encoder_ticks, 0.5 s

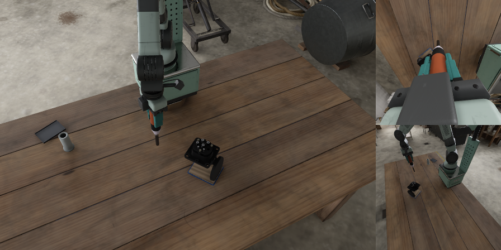R joints 28 17 5 111 -2 53 61, 384 -201 330, -1 0 -100, -99 -11 1, 34. Camera 1028 -410 1113, -57 29 -77, 44 90 2
2371,2238,2108,3306,2022,2652,2746,34

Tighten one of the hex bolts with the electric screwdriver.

2285,2264,2181,3233,1998,2702,2664,0
